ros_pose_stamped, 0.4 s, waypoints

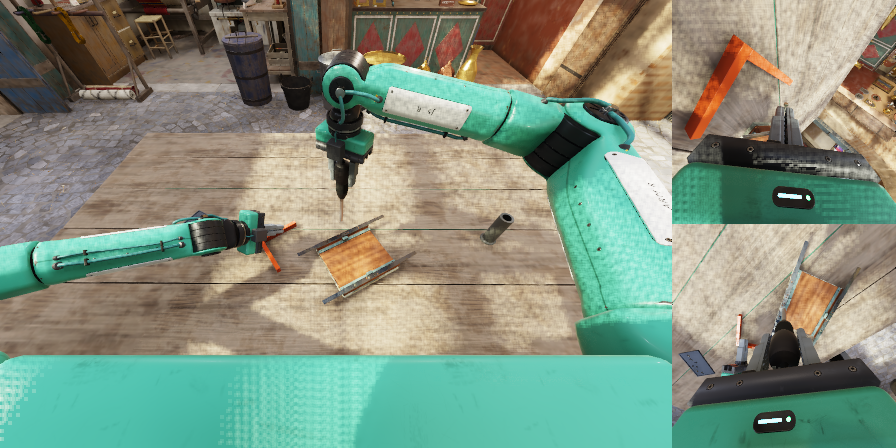R 555 -15 269, -1 0 -100, -50 -86 0, 38. L 547 173 75, 56 -57 -61, 66 -14 74, 2. Base. Head 0 52. Camera 131 2 638, 61 0 -79, 0 -100 0
right_pose: {position: {x: 0.5549, y: -0.0150, z: 0.2686}, orientation: {x: -0.965, y: 0.260, z: 0.004, w: 0.001}}
right_gripper: {position: 0.0376}
left_pose: {position: {x: 0.5474, y: 0.1728, z: 0.0751}, orientation: {x: 0.751, y: 0.489, z: 0.088, w: 0.435}}
left_gripper: {position: 0.0018}
base: {forward: 0.0000, left: 0.0000, turn_left: 0.000}
head: {pan: 0.000, tilt: 0.908}

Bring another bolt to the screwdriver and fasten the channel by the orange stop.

right_pose: {position: {x: 0.5549, y: -0.0151, z: 0.2695}, orientation: {x: -0.966, y: 0.260, z: 0.004, w: 0.001}}
right_gripper: {position: 0.0279}
left_pose: {position: {x: 0.5323, y: 0.1188, z: 0.0767}, orientation: {x: 0.834, y: 0.171, z: 0.287, w: 0.439}}
left_gripper: {position: 0.0000}
base: {forward: 0.0000, left: 0.0002, turn_left: 0.000}
head: {pan: 0.002, tilt: 0.908}
